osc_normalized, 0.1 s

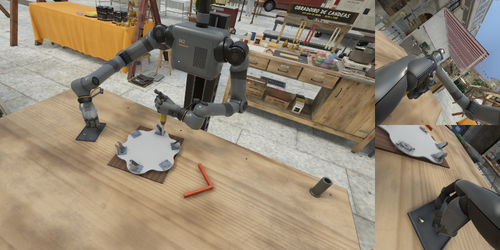R 569 -312 19, 1 2 -100, 56 83 2, 0, tips 17 39 107, 25 54 108, 6 44 68, -13 42 61. L 388 -34 229, -49 -86 13, -87 47 -16, 0, tips 70 -93 79, 24 -39 72, 6 -38 71, -13 -34 66. Camera 1036 405 690, -72 -30 -63, -46 88 11

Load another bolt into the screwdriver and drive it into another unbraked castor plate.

[0.010, 0.006, 0.002, 0.001, 0.001, -0.114, 1.00, 0.000, 0.000, 0.000, 0.000, 0.000, 0.000, 0.000, 0.000, 0.000, 0.000, 0.000, 0.000, 0.000, 0.000, 0.000, 0.000, 0.000, 0.000, 1.00, 0.000, 0.000, 0.000, 0.000, 0.000, 0.000, 0.000, 0.000, 0.000, 0.000, 0.000, 0.000]
